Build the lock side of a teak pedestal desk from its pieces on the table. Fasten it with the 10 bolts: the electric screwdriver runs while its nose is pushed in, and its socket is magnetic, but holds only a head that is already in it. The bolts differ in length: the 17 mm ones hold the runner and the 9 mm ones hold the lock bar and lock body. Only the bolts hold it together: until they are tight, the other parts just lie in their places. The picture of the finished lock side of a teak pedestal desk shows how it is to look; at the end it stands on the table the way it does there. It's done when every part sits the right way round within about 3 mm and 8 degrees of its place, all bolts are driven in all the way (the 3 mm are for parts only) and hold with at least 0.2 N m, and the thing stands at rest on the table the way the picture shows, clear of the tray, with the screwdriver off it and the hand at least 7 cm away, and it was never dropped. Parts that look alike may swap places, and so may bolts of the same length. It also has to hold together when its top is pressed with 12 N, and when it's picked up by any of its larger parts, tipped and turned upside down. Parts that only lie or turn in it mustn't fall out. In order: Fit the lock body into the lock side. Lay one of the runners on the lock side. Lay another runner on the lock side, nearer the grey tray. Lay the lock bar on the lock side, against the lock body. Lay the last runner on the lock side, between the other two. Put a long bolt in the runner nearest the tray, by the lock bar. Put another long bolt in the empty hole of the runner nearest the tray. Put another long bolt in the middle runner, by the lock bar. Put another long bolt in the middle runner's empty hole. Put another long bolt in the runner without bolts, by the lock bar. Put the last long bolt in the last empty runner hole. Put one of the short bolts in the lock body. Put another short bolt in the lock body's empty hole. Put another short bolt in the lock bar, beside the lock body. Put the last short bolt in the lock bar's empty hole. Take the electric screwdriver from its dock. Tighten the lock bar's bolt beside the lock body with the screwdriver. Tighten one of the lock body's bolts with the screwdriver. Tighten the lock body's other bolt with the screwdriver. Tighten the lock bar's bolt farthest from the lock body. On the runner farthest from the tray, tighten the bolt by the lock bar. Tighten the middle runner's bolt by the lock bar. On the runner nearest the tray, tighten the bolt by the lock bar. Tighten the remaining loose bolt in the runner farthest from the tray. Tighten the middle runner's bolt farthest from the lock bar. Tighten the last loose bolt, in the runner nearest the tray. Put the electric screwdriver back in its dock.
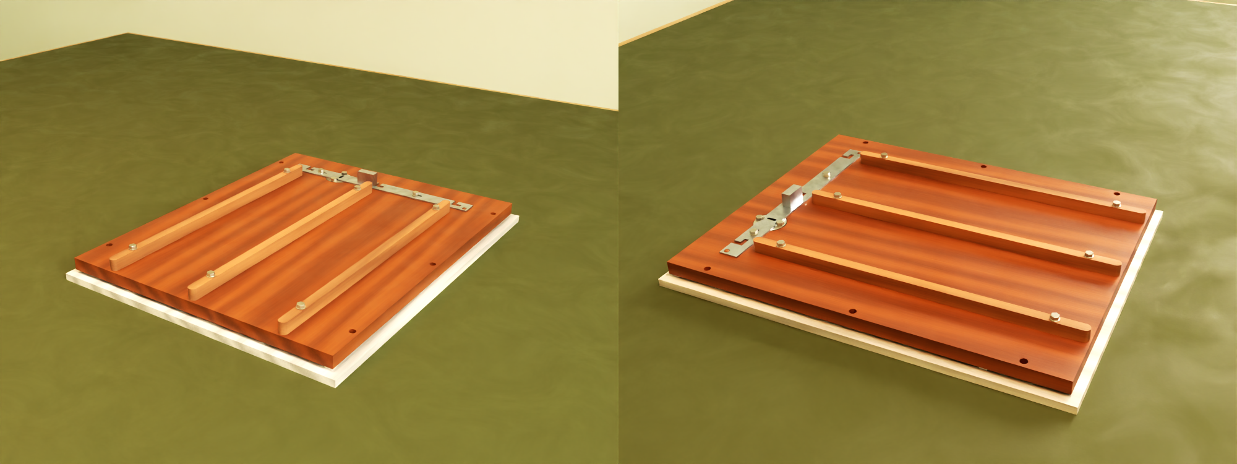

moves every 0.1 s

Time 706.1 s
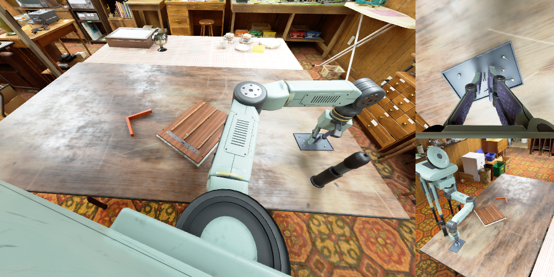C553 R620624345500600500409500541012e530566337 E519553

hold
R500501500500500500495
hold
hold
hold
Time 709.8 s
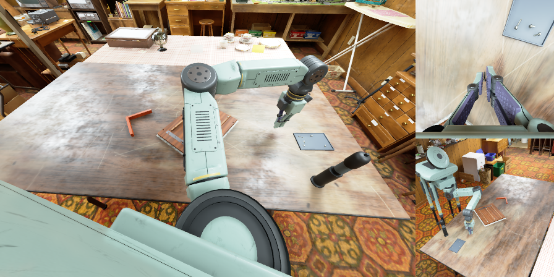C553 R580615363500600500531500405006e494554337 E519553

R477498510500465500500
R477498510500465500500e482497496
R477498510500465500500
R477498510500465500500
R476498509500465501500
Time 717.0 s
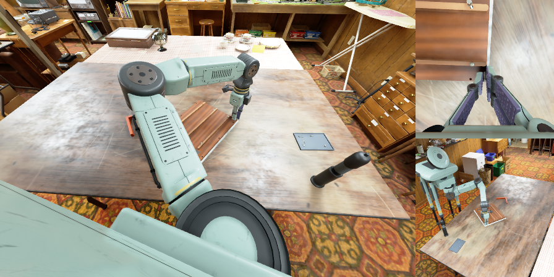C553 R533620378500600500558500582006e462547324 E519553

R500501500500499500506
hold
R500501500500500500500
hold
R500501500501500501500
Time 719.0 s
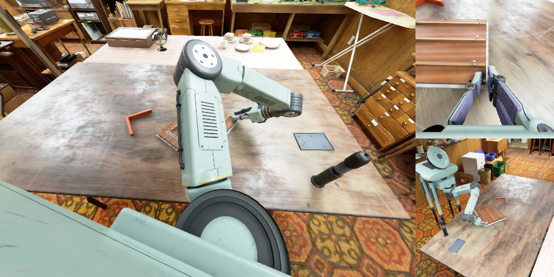C553 R536619376438564545559500581012e493540333 E519553

R501501498510501514500
R502502498510501515500
R502502498510500514500
R503502498511500514500
R502501499510501513500
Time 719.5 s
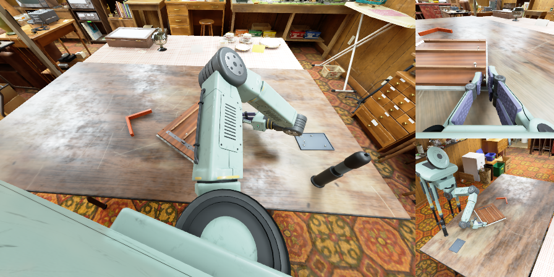C553 R537620375425536555560500580012e509544336 E519553

R502501499508501511500e524506501
R501501499505500507500
R500500499503500503500
hold
R500500500
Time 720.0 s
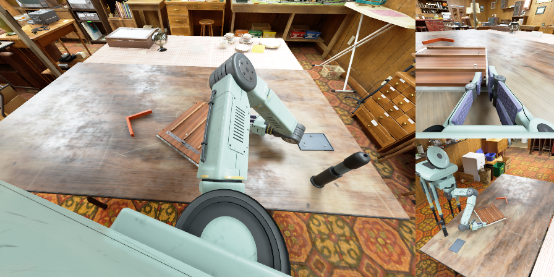C553 R537621375423526558560500580012e516547336 E519553

hold
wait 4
R500502501
R500503501
R500503500
R500503500
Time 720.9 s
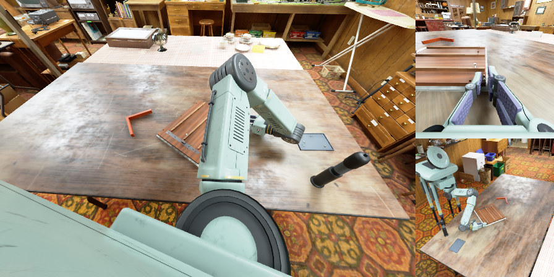C553 R537622375423526558560500580012e516548336 E519553

hold
hold
hold
hold
R500502500
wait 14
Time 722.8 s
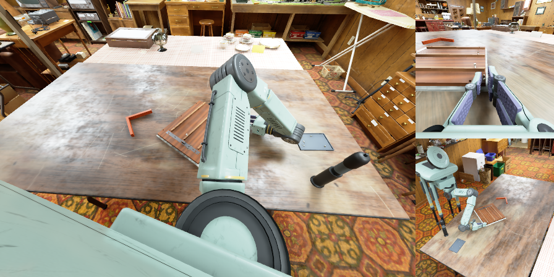C553 R537622375423525558560500580012e516548336 E519553

R500502500499500499488
hold
hold
R501502500
hold
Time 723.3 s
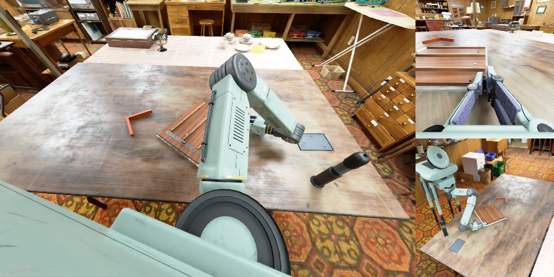C553 R537622375423526558560500580006e516548336 E519553

hold
hold
hold
hold
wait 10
R500500500499500498500
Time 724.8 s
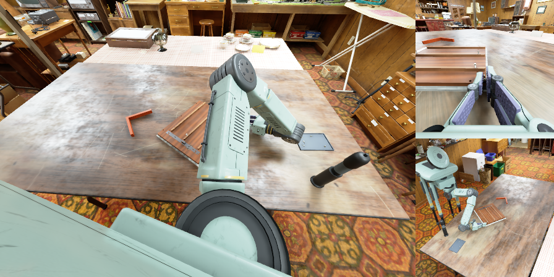C553 R537622375423526558560500580006e516548336 E519553

R500498501497500496500
R499493501494500493500
R499488501492500490500
R498485501490500487500e473475491
R498484501489500486500
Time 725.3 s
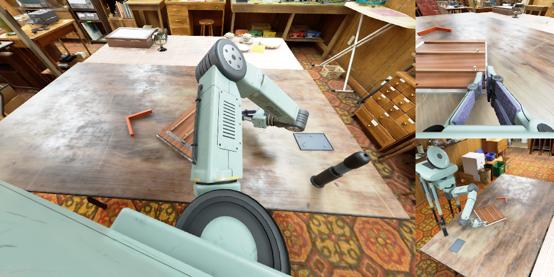C553 R536616376429546553560500580006e507540334 E519553

R493485500489500485500
R485487498489500485500e453486490
R473491495489500486500e438501491
R462494493489500486500e427513488
R455497494489500486500
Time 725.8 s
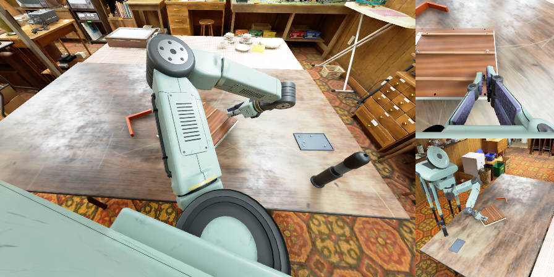C553 R524611373446573541561500579006e479536328 E519553

R453498494489499486500e431510472
R453499493489499486500e433522470
R453500492489500486500
R453500493489500487500
R455500493489500487500
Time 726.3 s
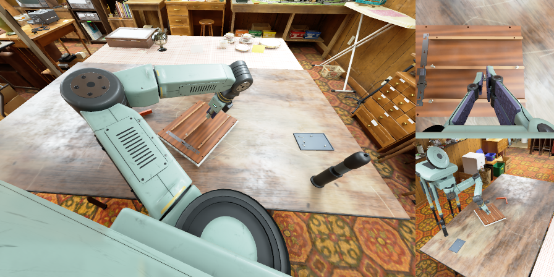C553 R499610369467591525560500580006e445544310 E519553

R455501493488500486500e459520462
R455501493489500486500
R454501492489499486500e472514463
R454500491489499486500
R455500492489500486500
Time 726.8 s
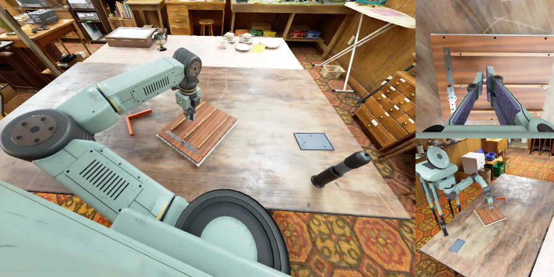C553 R475610365493600506560500580006e428552290 E519553

R457501493489500487500
R462504492491500489500
R469507493493500492500
R479508495496500496500
R488508498
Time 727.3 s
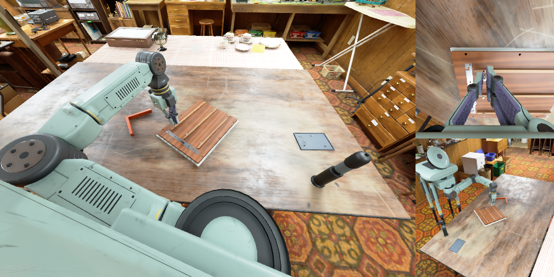C553 R459612361509599493560500580006e422559281 E519553

R496505500
R499502500
hold
hold
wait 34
R499501500501500498500
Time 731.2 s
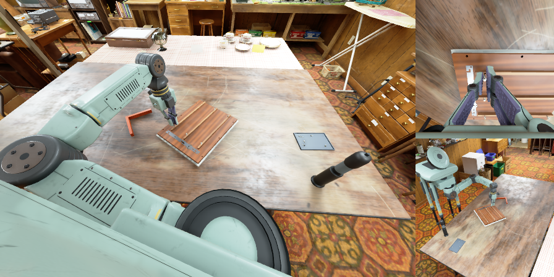C553 R458613361509599493560500580006e422560281 E519553

R499502501502500496500
R499503501502500496500
R500503501
R500503501
R500503501
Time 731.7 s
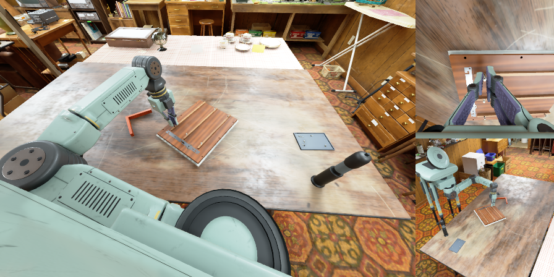C553 R458615362513599495560496580006e421562279 E519553

R500504500
R500505500
R500504500
hold
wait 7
R500501500
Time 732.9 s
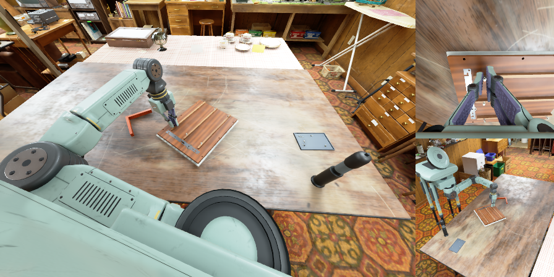C553 R458617362513599495560496580006e421563279 E519553

hold
R500502500
hold
hold
hold
R500502500
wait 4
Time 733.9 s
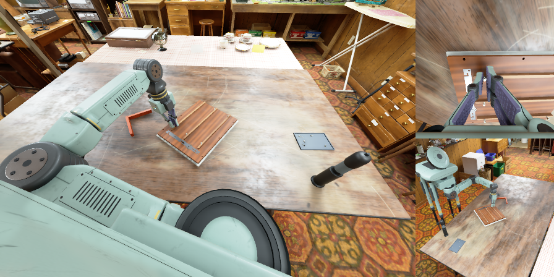C553 R458617362513599495560496580006e421564279 E519553

Re500490498
hold
hold
R500502500500500500514
R500502500500500500505
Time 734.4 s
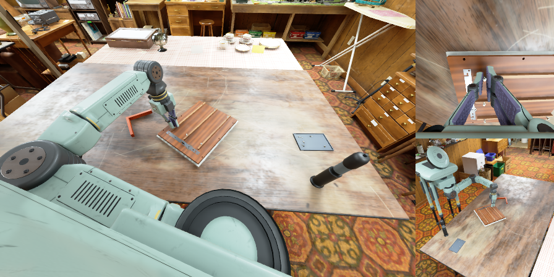C553 R458618362513599495560496580008e421562279 E519553

hold
hold
hold
hold
hold
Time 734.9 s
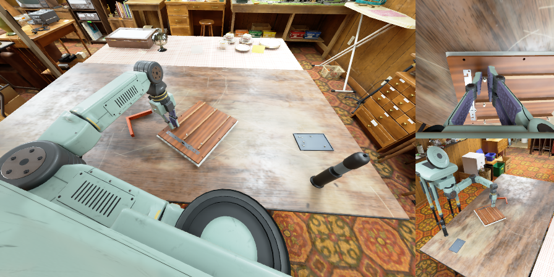C553 R458619362513599496560496580011e421562279 E519553

hold
hold
hold
hold
hold
hold
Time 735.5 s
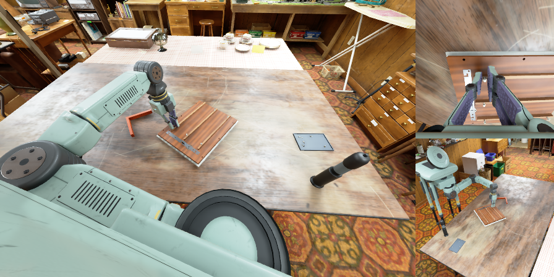C553 R458619362513599496560496580011e421562279 E519553

hold
hold
R500497500
R501493500500500500508
R507489500500502500500
R515486500500506500500
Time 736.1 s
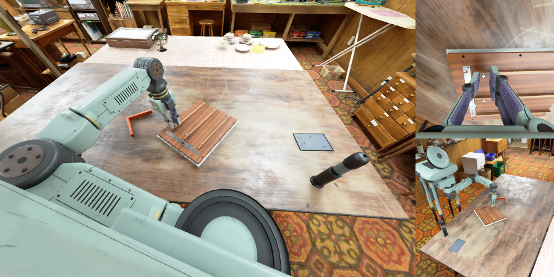C553 R460615362513599495562495578019e421561279 E519553

R527488500500513501500
R539493499501520501500
R546498498501524501500
R548500498501526501500
R550502498500527501500
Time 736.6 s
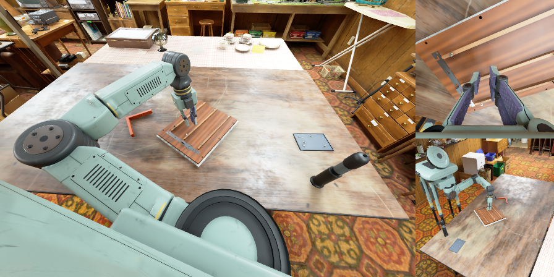C553 R482613362508599492588496548019e426558289 E519553

R550503497500527500500
R550502497501526500500
R549501498501526500500
R551501498501527500500
R550503497502527500500e525505531
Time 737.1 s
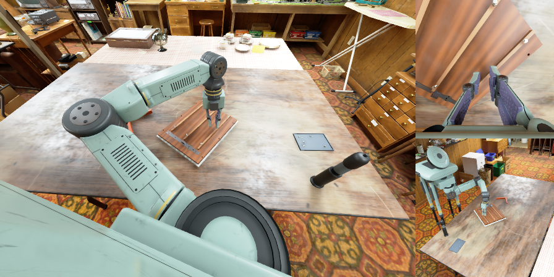C553 R505614361504599490600497506019e436558306 E519553

R551502496502527500500
R550501496501526500500
R550500497501526500500
R549500496502526499500
R550500495502527499500
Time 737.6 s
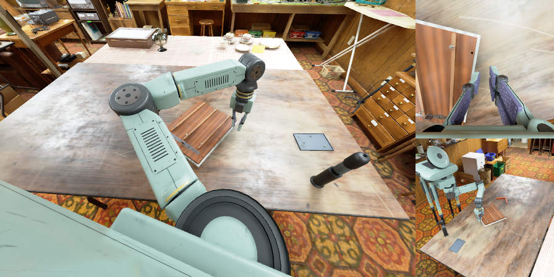C553 R532614359499600493591498458019e453559322 E519553

R550501495501527499500
R550501496501527499500
R550501496502526499500
R551500496502526499500
R549500496501526499500
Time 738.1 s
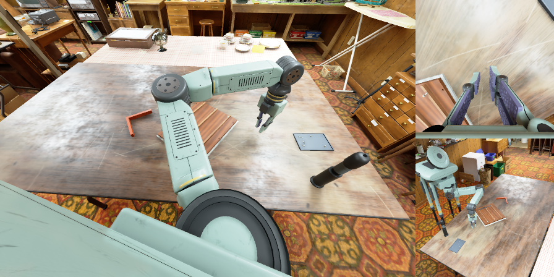C553 R562614357497600496556499417019e475559334 E519553

R548501495501527498500
R548501495501527498500e542507511
R548501495501526498500
R550502494501526498500
R549503494502526498500
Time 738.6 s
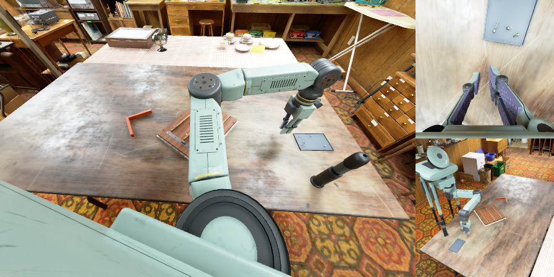C553 R588615354498600499510499401019e498561339 E519553

R548503495501526498500
R545505496501524499500
R538509497501519499500
R530511497501513498500
R518512498500506499500
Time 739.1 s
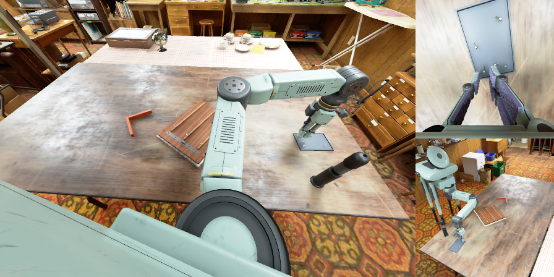C553 R608619352500600500475500403019e518564339 E519553

R508509499
hold
R500500500501500499500
hold
hold
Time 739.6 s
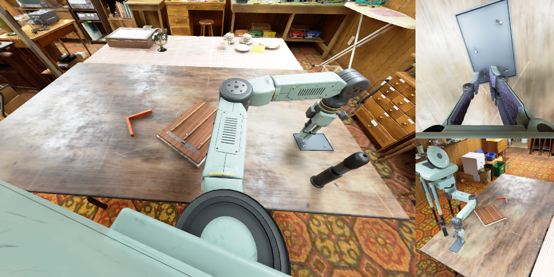C553 R609621352500600501475501403019e520565339 E519553

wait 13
R500501500500500500489
R501502500
R501504500
R500505500500501500500
R499505500
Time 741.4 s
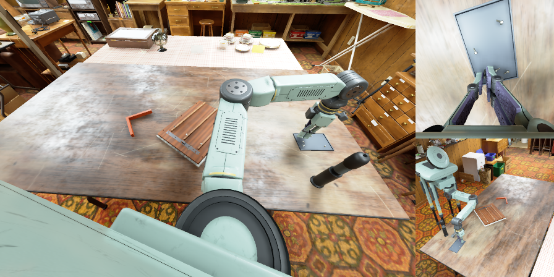C553 R610622352500600500474500403006e520566339 E519553

R500504500
R500503500
R500503500
R500503501
hold
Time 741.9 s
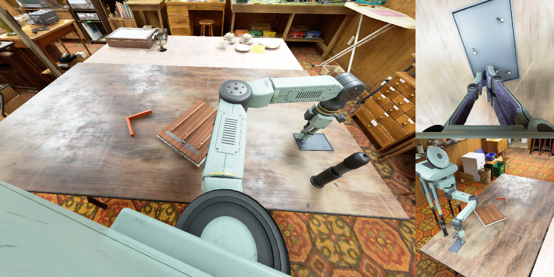C553 R610624352500600500474500403006e520566339 E519553

hold
hold
hold
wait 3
R501501499
R502501499
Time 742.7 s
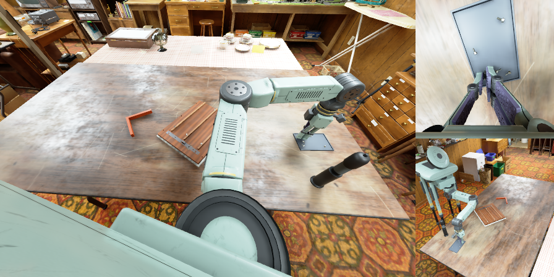C553 R610624352500600500474500403006e520566339 E519553

R504501499
R504501499
R503501499500500500497
hold
R501500500
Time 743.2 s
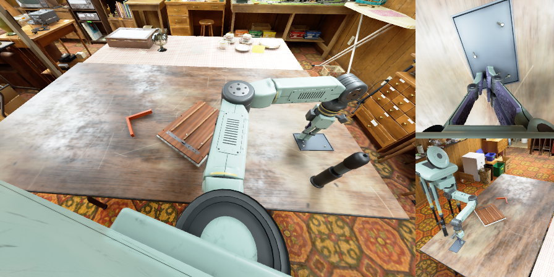C553 R611624352500600500474500403006e521567339 E519553

R501498500
R500497500
R500498500500500500508
R500496500500500500520
hold
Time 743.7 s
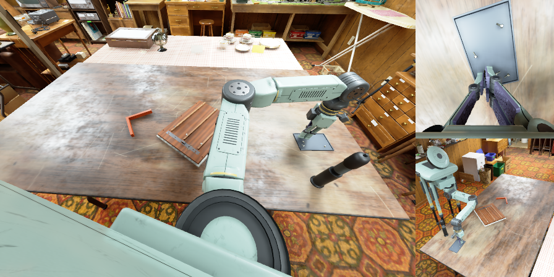C553 R611623352500600501474500403007e522566339 E519553

R500498500
hold
hold
hold
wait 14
R500500500500500500492
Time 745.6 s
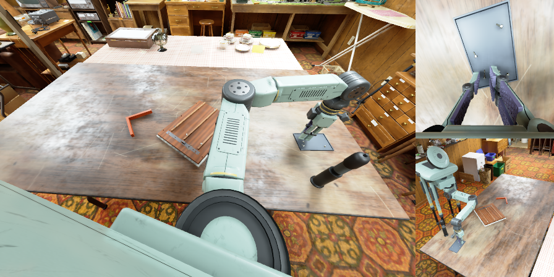C553 R611622352500600500474500403020e522565339 E519553

R500502500
R500504500500499500500
R500505500
R500505500
R500505500
